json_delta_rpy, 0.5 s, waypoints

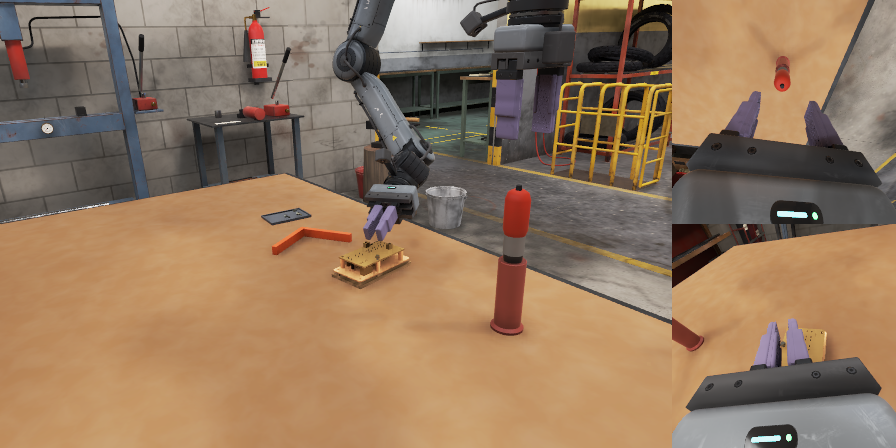R 344 31 89, 80 50 -34, 52 -86 -5, 14. L 287 300 303, 0 0 -100, -100 -3 0, 62. Base. Camera 819 714 400, -47 -82 -33, -86 51 -4

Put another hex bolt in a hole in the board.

{"right": {"position": {"x": -2.2, "y": -131.0, "z": 12.7}, "rotation": {"roll": 3.1, "pitch": 31.2, "yaw": -12.7}}, "left": {"position": {"x": 0.3, "y": -0.6, "z": -0.2}}, "base": {"forward": 0.2, "left": -0.1, "turn_left": 0.0}}
